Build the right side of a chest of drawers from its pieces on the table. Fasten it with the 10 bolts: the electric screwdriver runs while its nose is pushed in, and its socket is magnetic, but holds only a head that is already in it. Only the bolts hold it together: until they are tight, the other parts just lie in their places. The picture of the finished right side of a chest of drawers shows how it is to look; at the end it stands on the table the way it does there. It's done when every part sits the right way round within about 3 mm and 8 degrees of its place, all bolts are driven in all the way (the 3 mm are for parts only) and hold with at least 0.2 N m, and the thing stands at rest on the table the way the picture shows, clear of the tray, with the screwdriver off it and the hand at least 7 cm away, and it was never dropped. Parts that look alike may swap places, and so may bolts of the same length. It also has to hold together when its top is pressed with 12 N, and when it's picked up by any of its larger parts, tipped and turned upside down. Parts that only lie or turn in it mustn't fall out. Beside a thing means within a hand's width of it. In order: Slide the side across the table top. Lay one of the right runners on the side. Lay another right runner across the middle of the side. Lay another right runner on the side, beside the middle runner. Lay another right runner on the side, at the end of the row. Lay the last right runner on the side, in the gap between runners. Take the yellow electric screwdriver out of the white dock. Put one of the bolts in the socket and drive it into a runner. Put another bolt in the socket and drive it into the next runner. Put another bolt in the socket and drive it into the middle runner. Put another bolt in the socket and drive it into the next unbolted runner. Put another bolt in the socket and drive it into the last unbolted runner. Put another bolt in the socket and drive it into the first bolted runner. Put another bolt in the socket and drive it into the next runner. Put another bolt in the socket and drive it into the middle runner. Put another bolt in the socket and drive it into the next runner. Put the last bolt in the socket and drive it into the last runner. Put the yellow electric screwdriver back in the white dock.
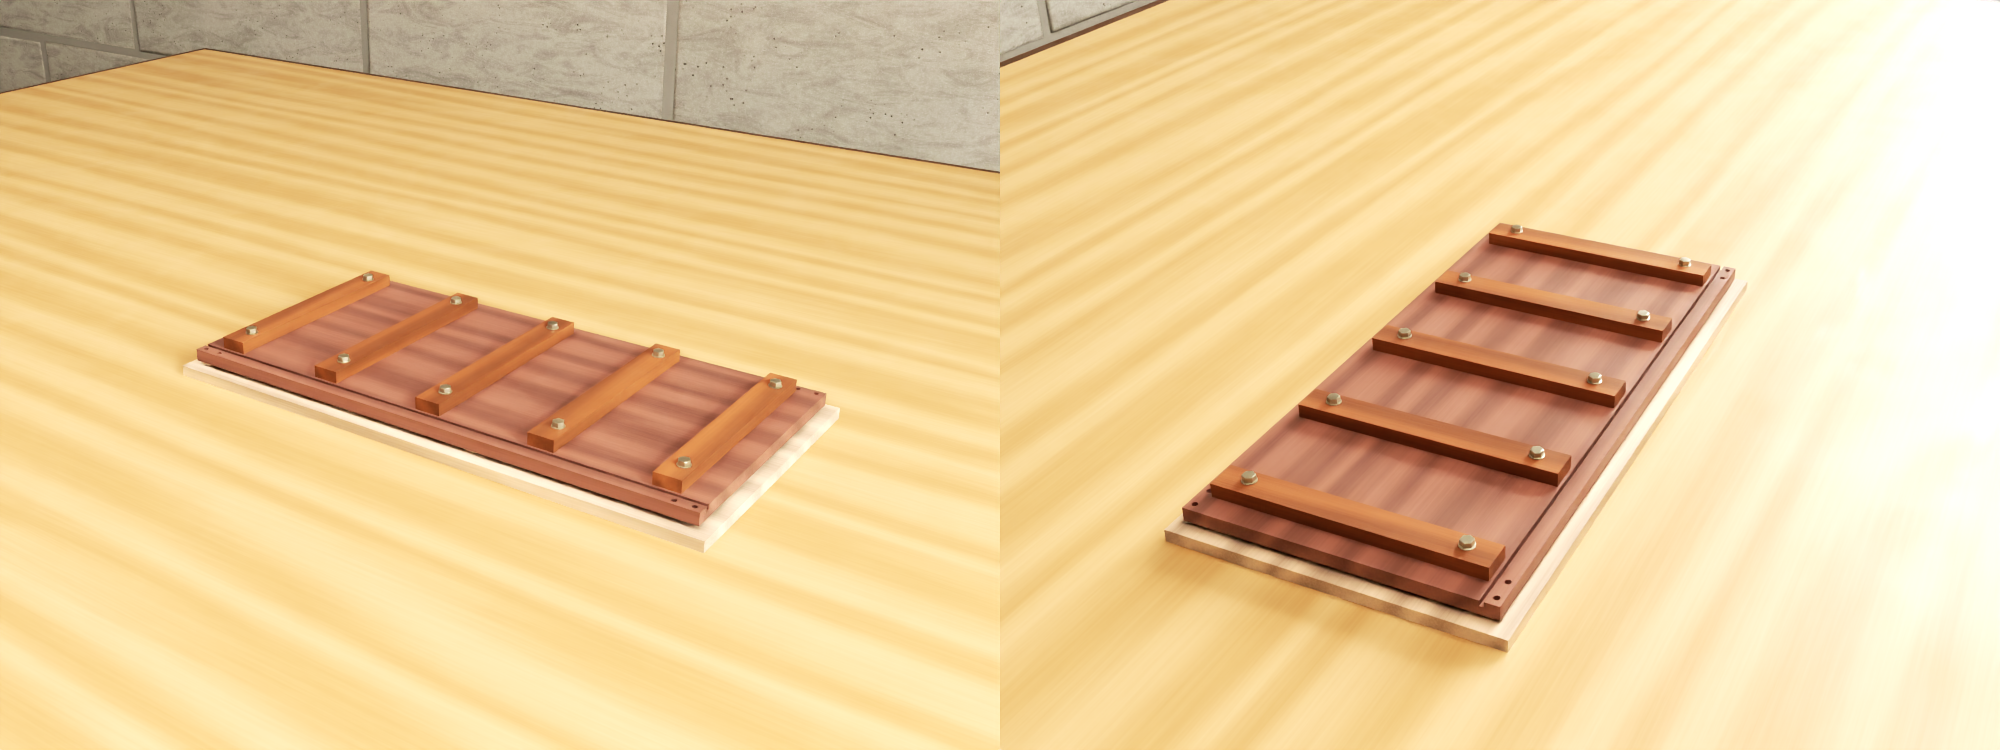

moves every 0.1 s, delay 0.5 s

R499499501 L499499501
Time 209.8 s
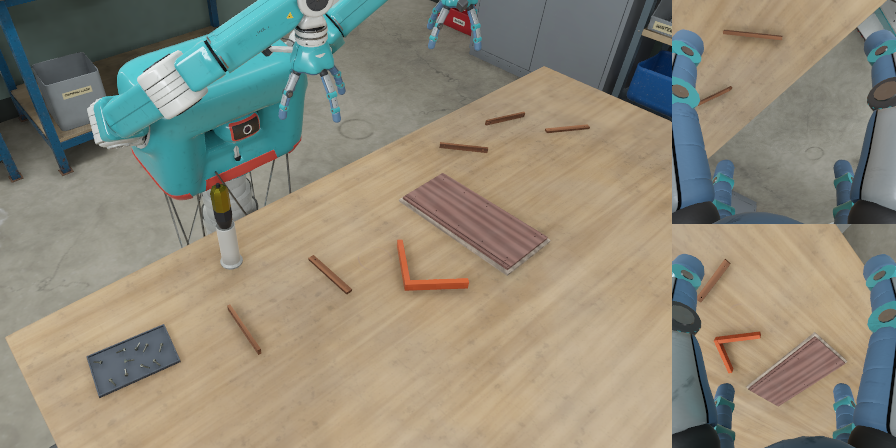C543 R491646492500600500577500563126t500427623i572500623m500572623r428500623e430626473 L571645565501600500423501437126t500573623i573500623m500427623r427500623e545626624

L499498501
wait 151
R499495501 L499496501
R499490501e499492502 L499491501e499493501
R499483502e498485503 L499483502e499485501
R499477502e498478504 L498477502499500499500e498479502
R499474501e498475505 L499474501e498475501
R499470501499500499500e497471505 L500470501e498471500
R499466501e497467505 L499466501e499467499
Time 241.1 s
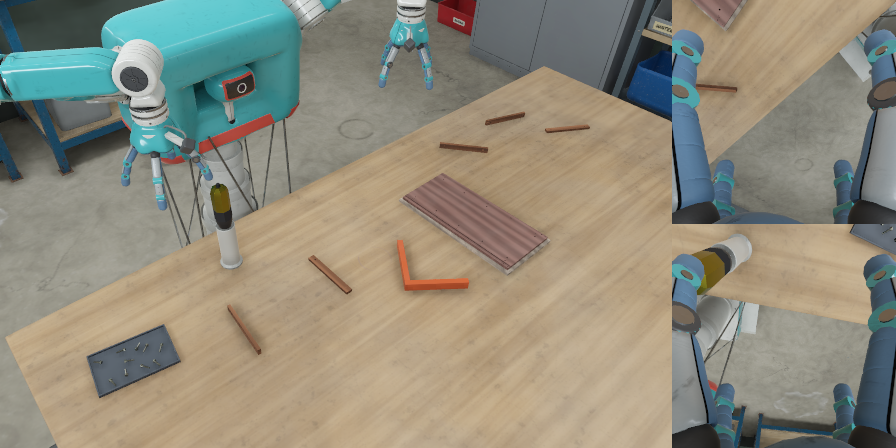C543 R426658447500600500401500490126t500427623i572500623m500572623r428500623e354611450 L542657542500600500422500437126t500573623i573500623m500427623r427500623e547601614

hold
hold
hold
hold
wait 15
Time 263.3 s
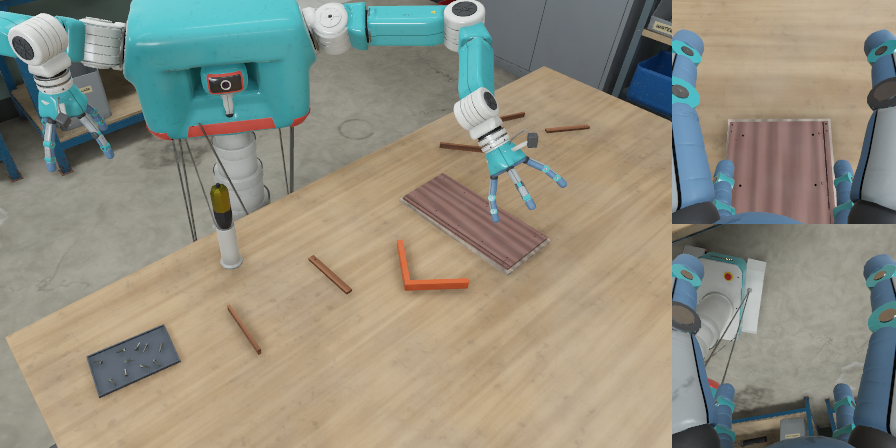C543 R377659474500600500407500538126t500427623i572500623m500572623r428500623e314612508 L600689467549564442475446420126t500573623i573500623m500427623r427500623e577641570

hold
hold
hold
L501499499
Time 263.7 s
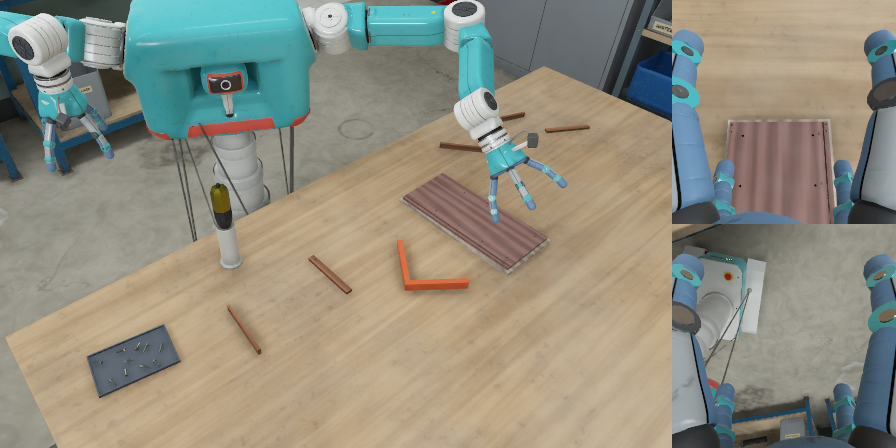C543 R377659474500600500407500538126t500427623i572500623m500572623r428500623e314612508 L600689467549564442475446420126t500573623i573500623m500427623r427500623e577641570

L505501495
L512504490
L520509482
L525514476
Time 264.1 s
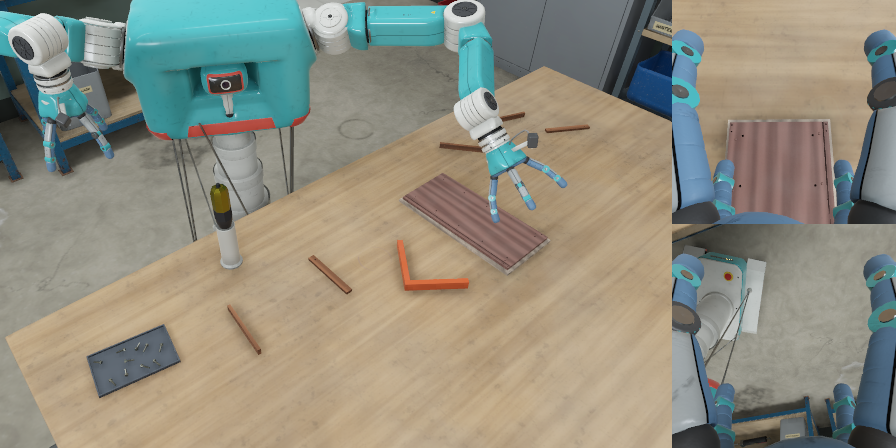C543 R377659474500600500407500538126t500427623i572500623m500572623r428500623e314612508 L600689467549564442475446420126t500573623i573500623m500427623r427500623e577641570

L525518475499500499500
L521520480
L514523487
L508524493
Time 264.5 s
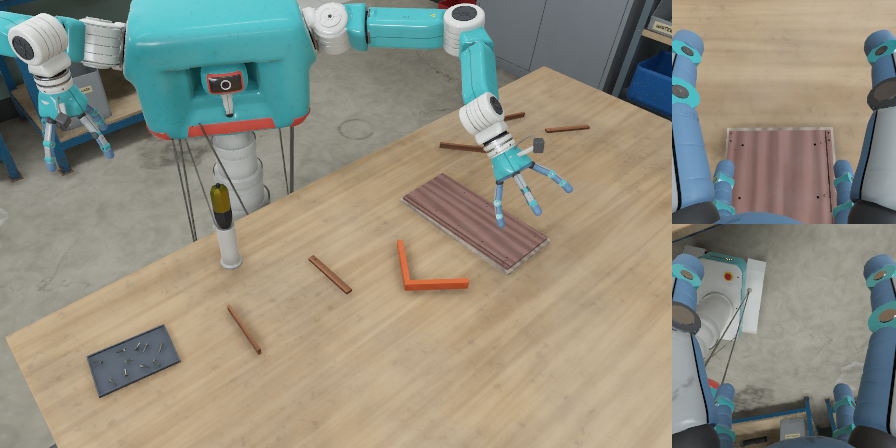C543 R377659474500600500407500538126t500427623i572500623m500572623r428500623e314612508 L602690464549564442475446420126t500573623i573500623m500427623r427500623e577643567

L505523496
L503519498
L500514501
L498510503
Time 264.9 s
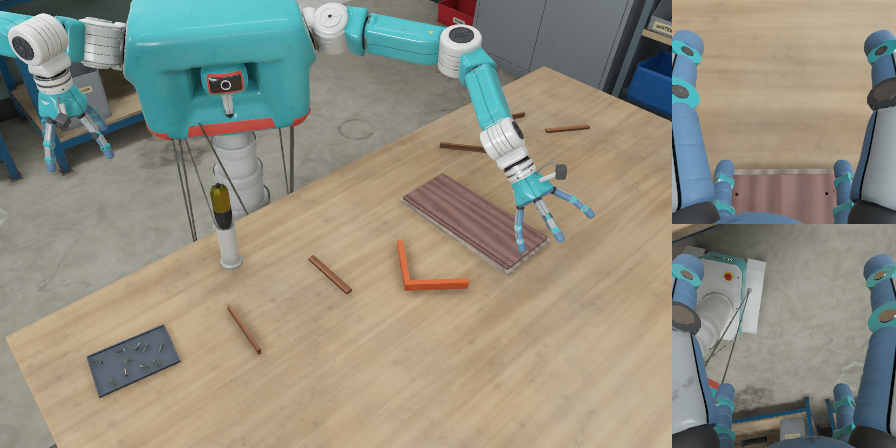C543 R377659474500600500407500538126t500427623i572500623m500572623r428500623e314612508 L613699454550564441475446420126t500573623i573500623m500427623r427500623e573651556

L497506505
L495503506
L493499508
L490498511
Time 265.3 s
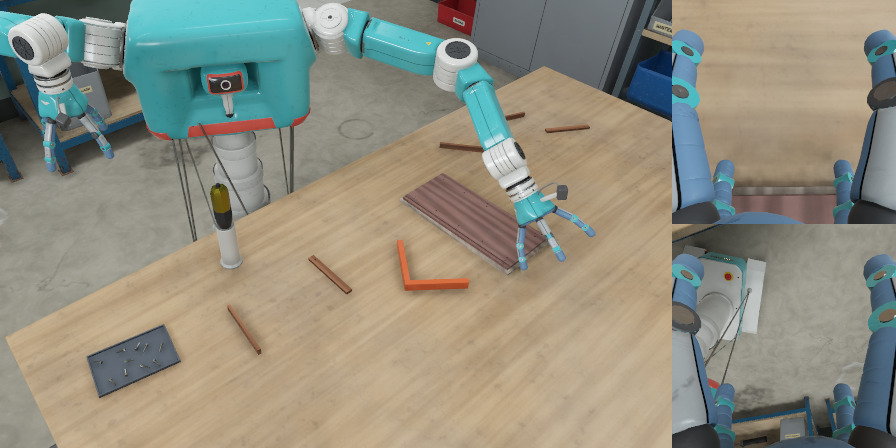C543 R377659474500600500407500538126t500427623i572500623m500572623r428500623e314612508 L615709452550564441475446420126t500573623i573500623m500427623r427500623e571657552

L487499516
L483501519r496500498
L483502521m500495498r494500498
L483502521m500493497r492500497
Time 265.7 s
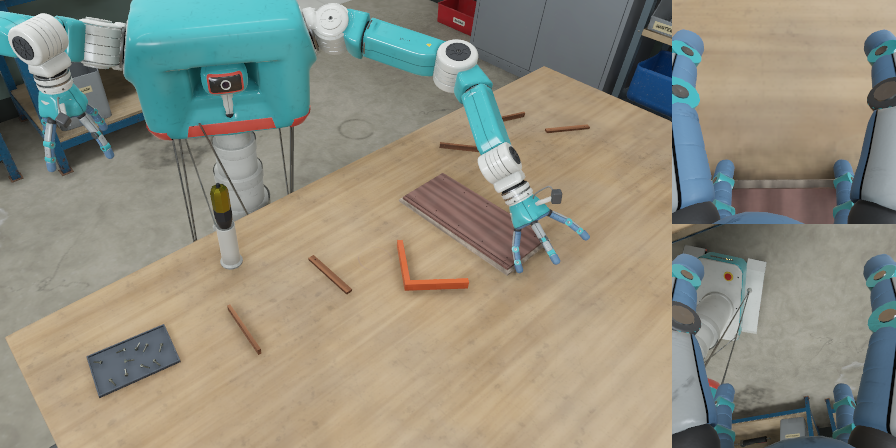C543 R377659474500600500407500538126t500427623i572500623m500572623r428500623e314612508 L613712454550564441475446420126t500573623i573500623m500427623r428500623e572658553

L483502521m500491496r490500496
L482504522m500489496r489500495
L482504523m500487495r487500495e504491515
L483504523m500487495r487500495
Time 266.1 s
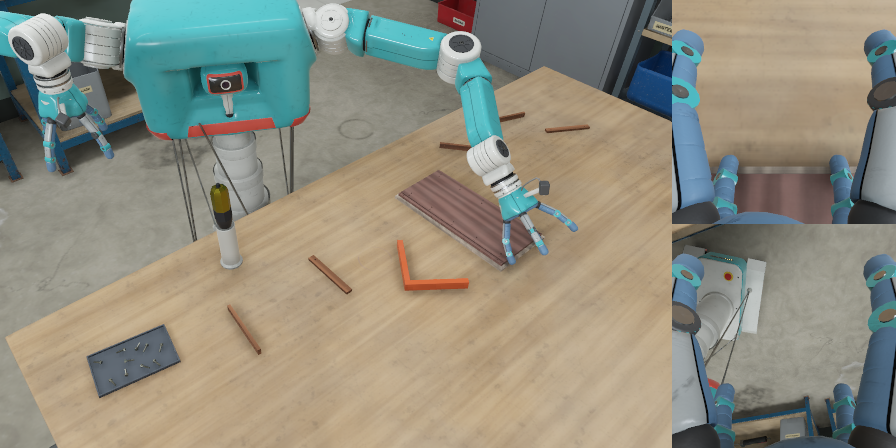C543 R377659474500600500407500538126t500427623i572500623m500572623r428500623e314612508 L608711459550563441474445420126t500573623i573500623m500433625r433500625e574656559

L482505523m500487494r486500494
R500498501 L483505521m500499499r485500493
L484505519m500504502r484500492
L487504516m500505503r482500492
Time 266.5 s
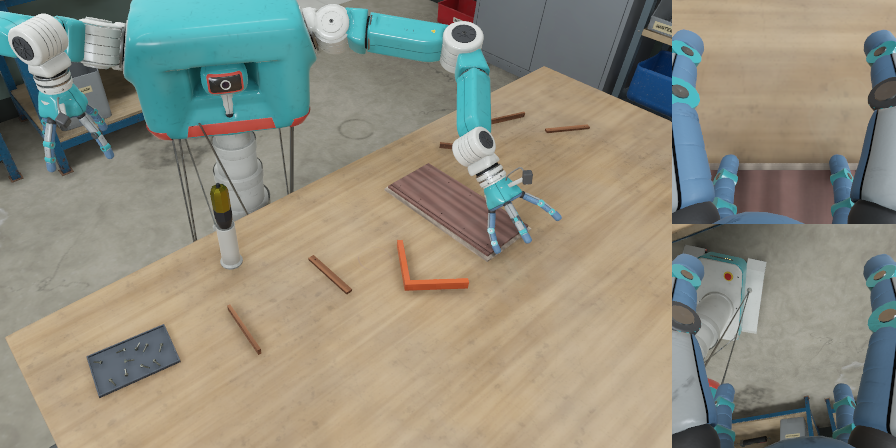C543 R377659474500600500407500538126t500427623i572500623m500572623r428500623e314612508 L602711467550562440474445421126t500573623i573500623m500433625r433500625e577654567

L491503511m500504502r480500491
Lr480500490
L499500500r481500490
L502495497r480500490
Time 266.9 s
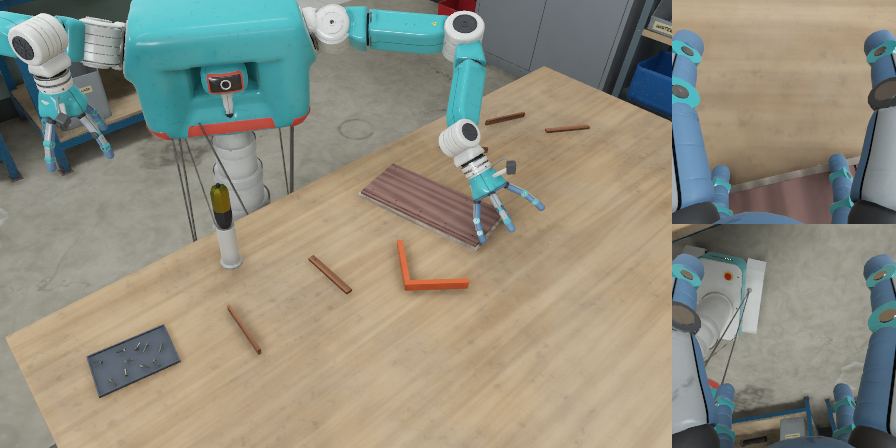C543 R377659474500600500407500538126t500427623i572500623m500572623r428500623e314612508 L596711474550563440475444421126t500573623i573500623m500422620r434500626e578650573

L501486496
L498476498r486500492
R499498501 L497467502r495500497
L497467504r509500504
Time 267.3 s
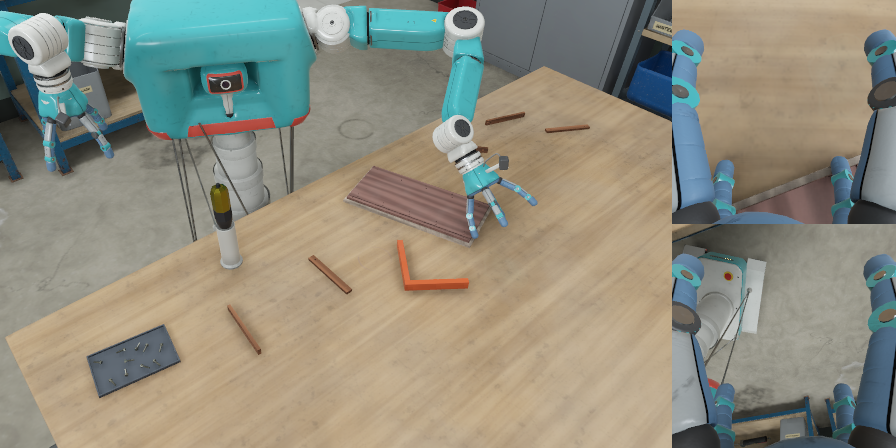C543 R377659474500600500407500538126t500427623i572500623m500572623r428500623e314612508 L593711478550563441476444421126t500573623i573500623m500427623r431500624e578648576

L497475503r513500507
L498485503r512500506
L499492502
Lr504500502
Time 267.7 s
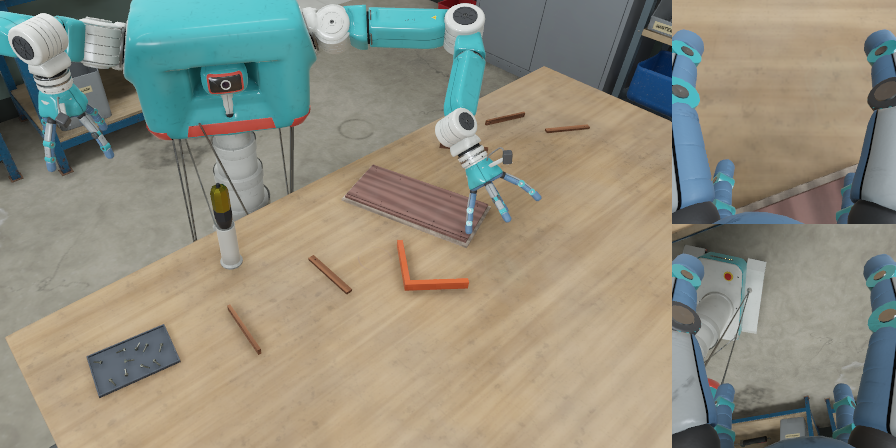C543 R377659474500600500407500538126t500427623i572500623m500572623r428500623e314612508 L594704477550564441475445420126t500573623i573500623m500427623r413500616e578646575

L500498500
hold
hold
hold
